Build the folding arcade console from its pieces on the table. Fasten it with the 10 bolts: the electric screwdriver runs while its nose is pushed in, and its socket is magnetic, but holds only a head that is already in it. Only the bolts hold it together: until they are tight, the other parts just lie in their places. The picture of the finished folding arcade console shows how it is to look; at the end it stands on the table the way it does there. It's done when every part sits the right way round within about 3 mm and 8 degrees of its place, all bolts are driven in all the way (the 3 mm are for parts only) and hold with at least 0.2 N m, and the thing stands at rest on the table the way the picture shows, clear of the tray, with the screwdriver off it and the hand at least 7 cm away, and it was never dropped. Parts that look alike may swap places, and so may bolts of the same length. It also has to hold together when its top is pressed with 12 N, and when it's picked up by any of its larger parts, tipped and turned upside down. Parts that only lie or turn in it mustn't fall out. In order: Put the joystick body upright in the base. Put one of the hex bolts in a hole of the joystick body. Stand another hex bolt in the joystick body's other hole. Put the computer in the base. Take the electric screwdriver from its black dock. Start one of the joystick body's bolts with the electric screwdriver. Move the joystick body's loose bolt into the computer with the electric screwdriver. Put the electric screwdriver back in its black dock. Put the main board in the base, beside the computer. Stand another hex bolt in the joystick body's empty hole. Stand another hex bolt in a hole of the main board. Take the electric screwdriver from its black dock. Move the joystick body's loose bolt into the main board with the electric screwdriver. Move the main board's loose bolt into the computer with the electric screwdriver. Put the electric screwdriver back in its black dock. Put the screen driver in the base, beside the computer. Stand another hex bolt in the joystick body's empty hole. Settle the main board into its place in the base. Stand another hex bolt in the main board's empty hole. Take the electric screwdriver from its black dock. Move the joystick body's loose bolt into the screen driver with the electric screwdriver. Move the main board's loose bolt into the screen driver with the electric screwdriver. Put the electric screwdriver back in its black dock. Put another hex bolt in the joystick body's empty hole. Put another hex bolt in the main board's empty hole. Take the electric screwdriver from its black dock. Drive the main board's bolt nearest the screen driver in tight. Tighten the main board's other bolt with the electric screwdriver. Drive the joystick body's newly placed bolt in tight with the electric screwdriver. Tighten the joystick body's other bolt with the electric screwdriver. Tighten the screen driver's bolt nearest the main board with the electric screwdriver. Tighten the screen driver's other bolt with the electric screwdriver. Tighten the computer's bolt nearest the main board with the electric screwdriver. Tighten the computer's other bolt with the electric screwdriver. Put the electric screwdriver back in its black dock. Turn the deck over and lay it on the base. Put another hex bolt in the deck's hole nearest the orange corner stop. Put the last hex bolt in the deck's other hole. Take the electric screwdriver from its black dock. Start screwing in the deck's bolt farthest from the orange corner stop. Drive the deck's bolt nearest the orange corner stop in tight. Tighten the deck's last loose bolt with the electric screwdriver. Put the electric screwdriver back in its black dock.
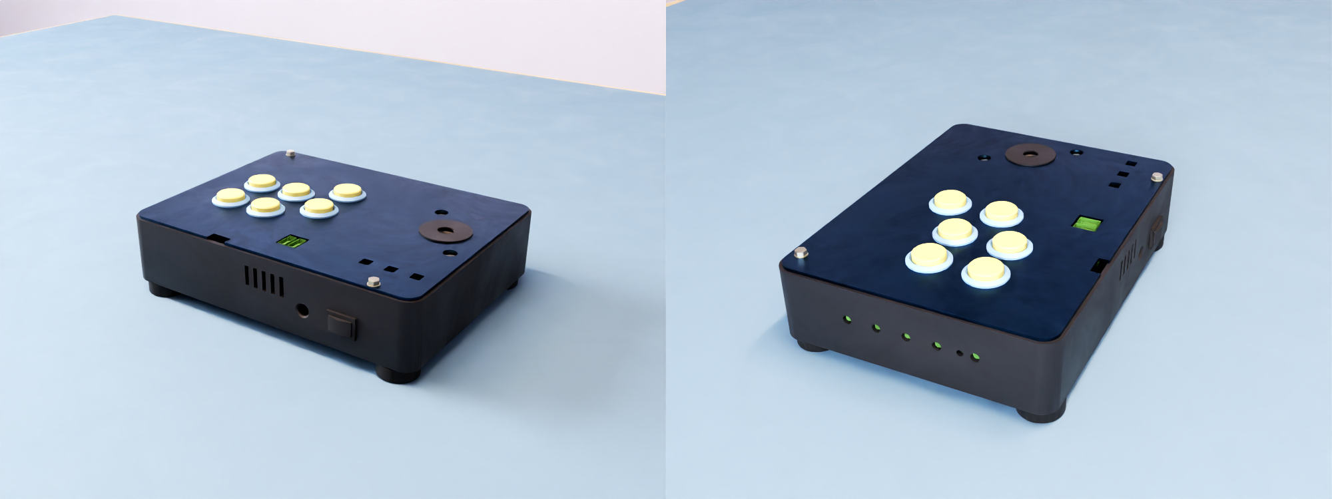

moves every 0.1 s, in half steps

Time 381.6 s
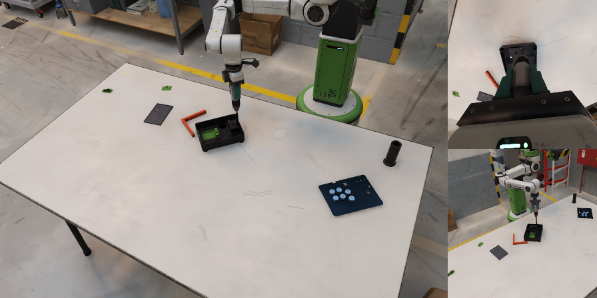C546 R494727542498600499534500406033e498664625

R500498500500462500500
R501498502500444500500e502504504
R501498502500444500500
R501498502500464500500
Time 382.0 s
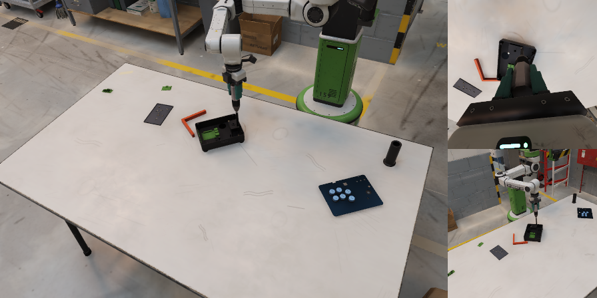C546 R494727542498600498567500425033e498664625

R501498502
R502498504500498500500
hold
hold
hold
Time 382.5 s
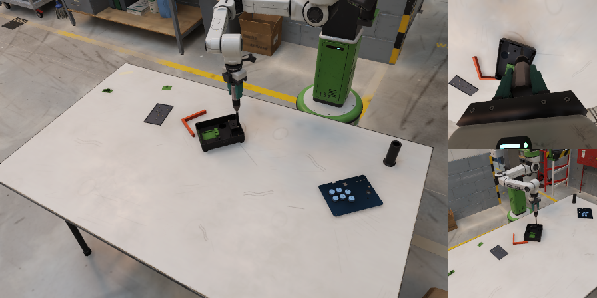C546 R494727542498600498568500427033e498664626

hold
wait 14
R502496499
R502484499500502500500
R500464500500504500500
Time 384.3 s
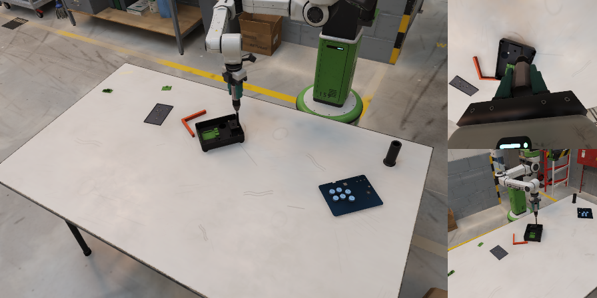C546 R494726542498600498568500427033e498663626

R501440502500508500500
R500422500500514500500
R499426498500518500500
R496446497500520500500
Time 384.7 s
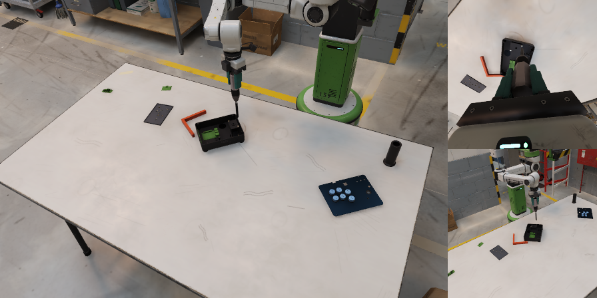C546 R494712542498600498561500421033e498655626

R497488499500518500500
R497528499500516500500
R497540499500510500500
R500528500
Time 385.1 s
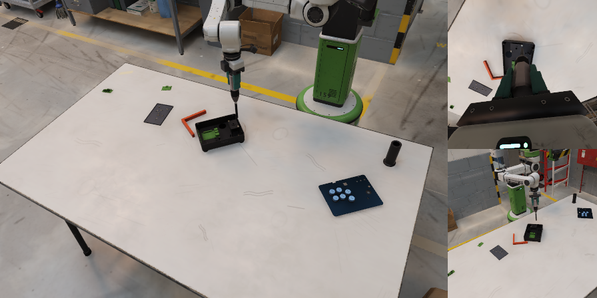C546 R493715542498600499551500414033e498656625

R501514502501502502500
hold
hold
hold
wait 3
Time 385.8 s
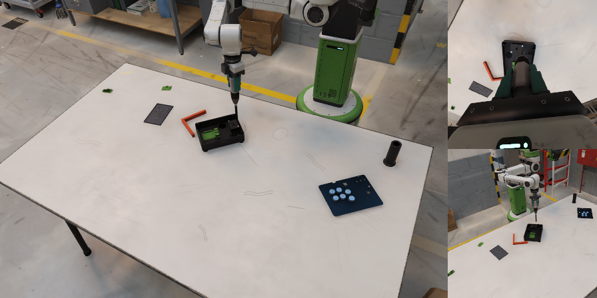C546 R493717542497600499551500414033e498657625

hold
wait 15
R500502500500506500500
R502508499500514500500
R503516501500522500500
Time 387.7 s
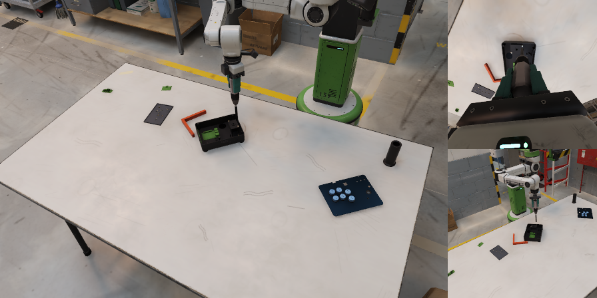C546 R493719542497600499545501410033e498657625

R504522503500528500500
R503524501499528498500
R504522500500524500500
R503518501500514500500
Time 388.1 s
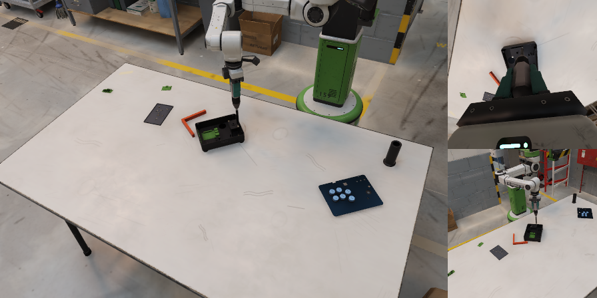C546 R494724542497600500527501404033e498660625

R502514499500506500500
R500508500
R500502500
R500500500
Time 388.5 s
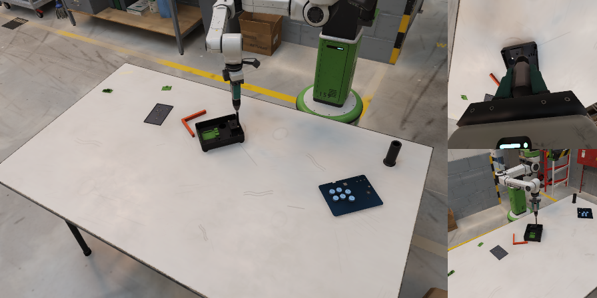C546 R494726542498600500526500403033e498662624

hold
R502500499
hold
R500500500
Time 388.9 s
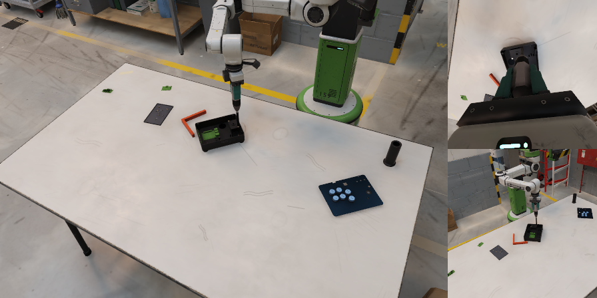C546 R494727542498600500526500403033e498662624

R500500500
hold
R502500499500498500500
R502500499500486500500
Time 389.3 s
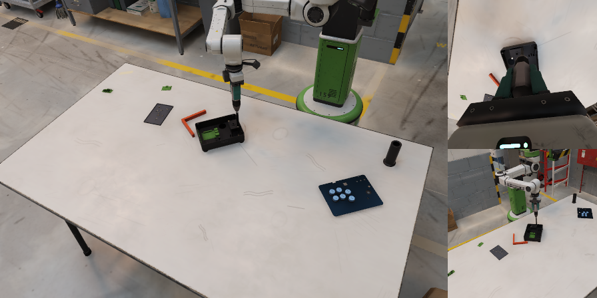C546 R494727542497600500527501404033e497662624

R502498499500472500500
R500498500499488498500
R500498500499520498500e501512502
R500498500499542498500
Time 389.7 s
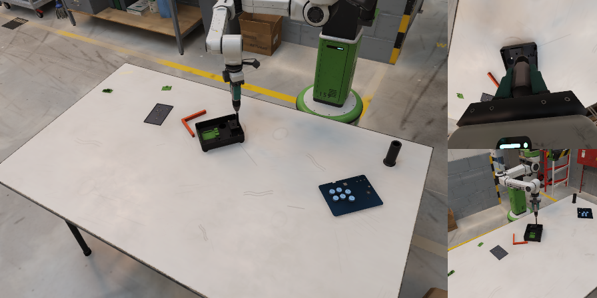C546 R494727542498600500526501403033e498663624

R500498500500546500500
R500500500500516500500
R502500499500476500500
R502498499497454499500
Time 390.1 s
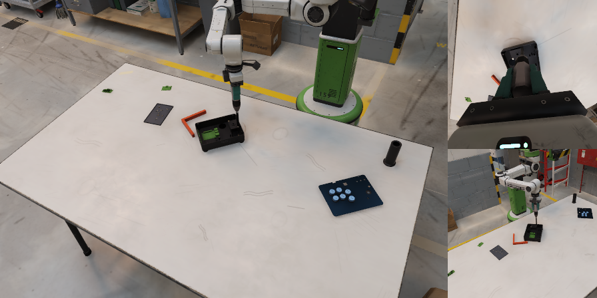C546 R494727542497600500525501403033e497663624

R502498499497452499500
R500500500500482500500
R500500500500522500500
R500498500499546498500
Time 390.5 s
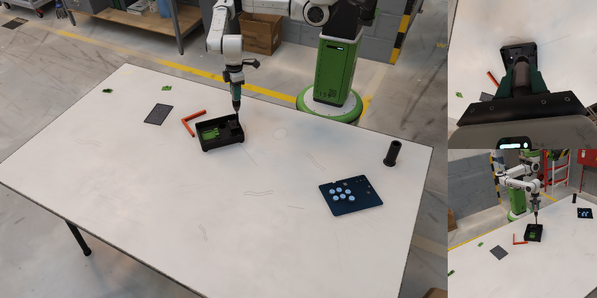C546 R494727542497600500527501404033e497662624

R500498500499550498500
R500498500500514500500
R500498500498470501500
R501496502499444498500
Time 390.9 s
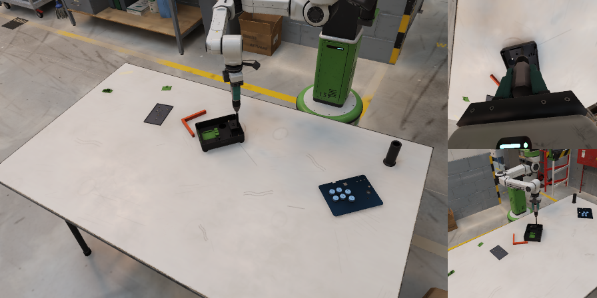C546 R494727542497600500528500404033e498663624

R501496502500440500500
R500498500500460500500
R501498502500484500500
hold
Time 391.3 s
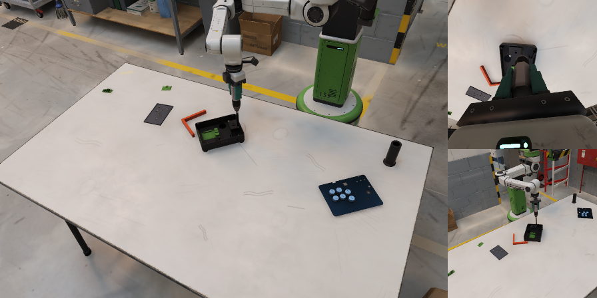C546 R494728542498600499550500414033e498662625

hold
hold
hold
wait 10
R500496500
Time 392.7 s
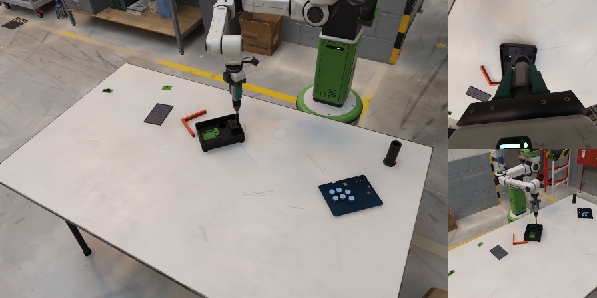C546 R494727542498600499550500413033e498662625

R497494499
R497492499
R500492500
hold
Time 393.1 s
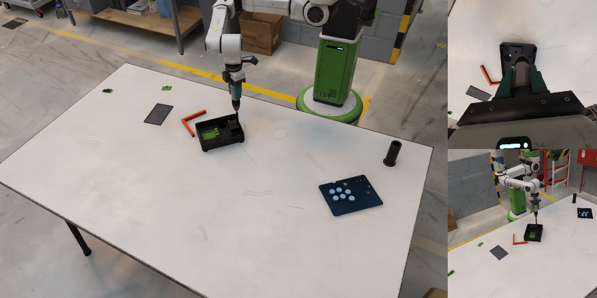C546 R494727542498600499550500413033e498661625

hold
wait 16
R500496500
R500494500
R500492500
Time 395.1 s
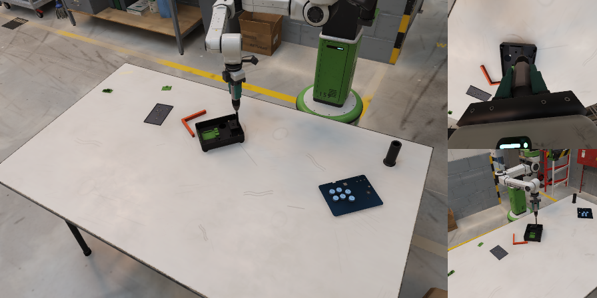C546 R494726542498600499550500413033e498661625

R503490501
R503484501500502500500e501502502
R500472500500506500500
R496462502499516498500
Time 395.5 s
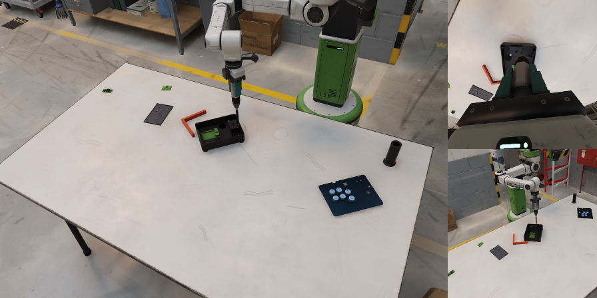C546 R494722542498600499547500412033e498661625

R490456503499536498500
R486456503500552500500
R483458502500560500500
R483462502497562499500
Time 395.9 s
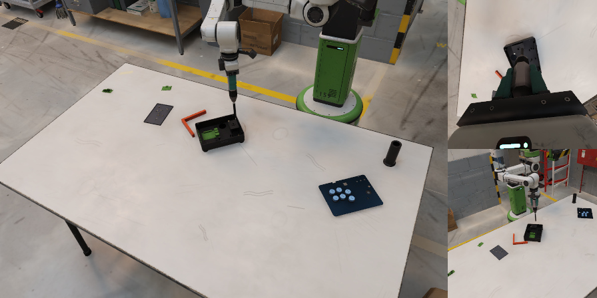C546 R491713542498600499510500401033e498655625

R484466504497564499500
R484468504499564498500
R481468503499564498500
R481470503497564499500
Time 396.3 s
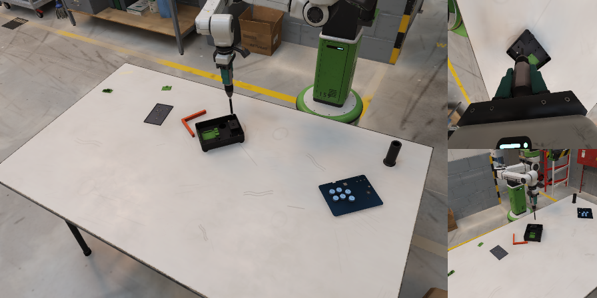C546 R487707543499600499463499407033e499651626

R481472503498564501500
R481474503500564500500
R479478502499564498500
R476480501499564498500
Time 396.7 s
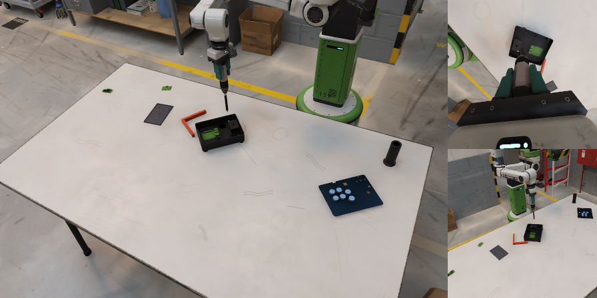C546 R482702544499600498424498435033e499647626

R476482501499564498500
R474484502500564500500
R471488501500564500500
R470490499499564498500
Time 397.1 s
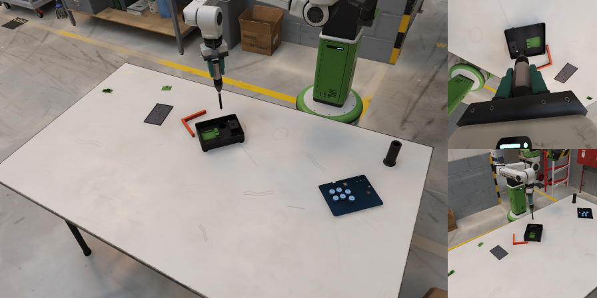C546 R477700544500600499403499477033e499644624

R469492500499564498500
R468494503500564500500
R470498502500564500500e494500492
R470502499499564498500
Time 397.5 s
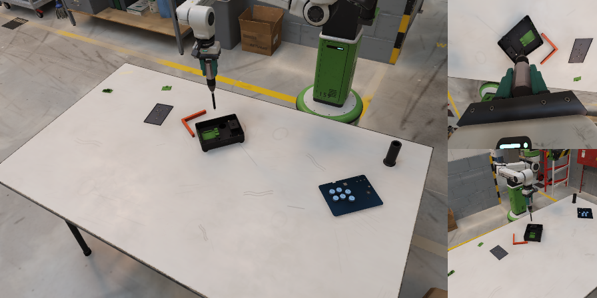C546 R470699544500600498403500525033e499643623

R471504497499564498500
R472508498499564498500
R472506498500564500500
R475510499502564499500
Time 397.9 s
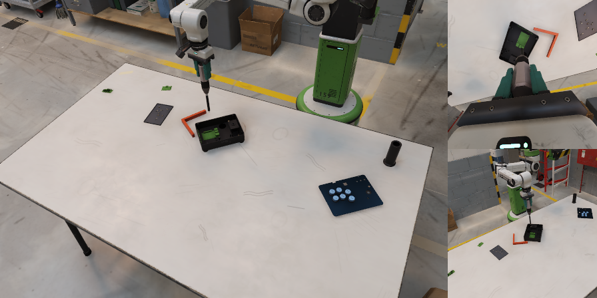C546 R464702543500600498426501567033e497643620

R477512498501564497500
R478516500499564498500
R479520499500564500500
R481522498502562499500
